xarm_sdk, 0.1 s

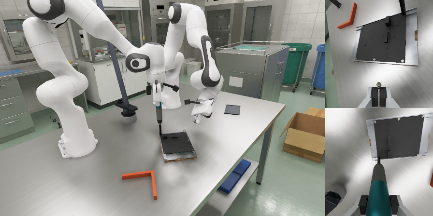R 310 -26 217, 0 0 -100, 70 -71 0, 31. L 452 116 93, 1 -72 -70, -74 47 -49, 2. Camera 964 -655 585, -64 65 -41, 73 69 -5
right.set_servo_cartesian([310.1, -25.6, 216.8, 179.8, 0.2, 44.8])
right.set_gripper_position(330)
left.set_servo_cartesian([452.0, 116.3, 93.0, -145.1, -31.7, -142.5])
left.set_gripper_position(19)

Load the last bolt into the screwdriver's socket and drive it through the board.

right.set_servo_cartesian([309.2, -26.6, 213.3, 179.9, 0.8, 44.7])
right.set_gripper_position(2)
left.set_servo_cartesian([412.1, 102.2, 88.5, -151.7, -42.4, -129.1])
left.set_gripper_position(5)
